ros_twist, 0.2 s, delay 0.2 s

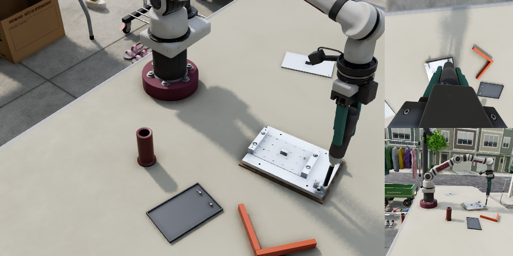R 560 -93 204, 13 -3 -99, -17 -98 0, 33. Camera 716 -785 821, -45 57 -69, 77 63 1

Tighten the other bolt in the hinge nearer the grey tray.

twist: {linear: {x: 0.000, y: 0.000, z: 0.000}, angular: {x: 0.00, y: 0.00, z: 0.00}}
gripper: {position: 0.000}
